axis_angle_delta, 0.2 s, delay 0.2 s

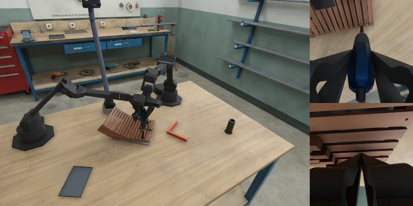R 290 153 48, 37 44 -82, -77 64 0, 0. L 404 71 198, 10 -20 -97, 80 60 -4, 27. Camera 1048 -253 751, -72 43 -54, 49 87 4

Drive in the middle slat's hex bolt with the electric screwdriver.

right position: 0.0 0.0 0.0
left position: -0.1 0.0 0.0; rotation: 0.16 0.98 -0.09 0.5; gripper: 1.7
